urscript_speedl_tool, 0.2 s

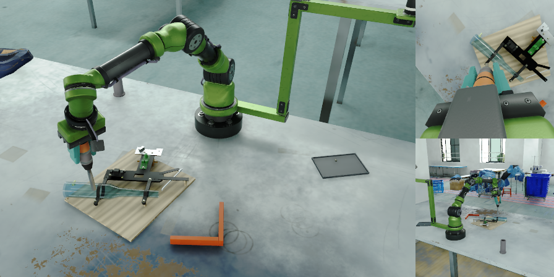R -308 595 739, -22 95 23, 70 -1 71, 35. Camera 787, 0 60 80, 100 0 0

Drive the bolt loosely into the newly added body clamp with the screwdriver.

speedl(in_tool([-0.023, -0.015, 0.014, -0.02, 0.01, 0.01]), a=5)
rq_move(255)
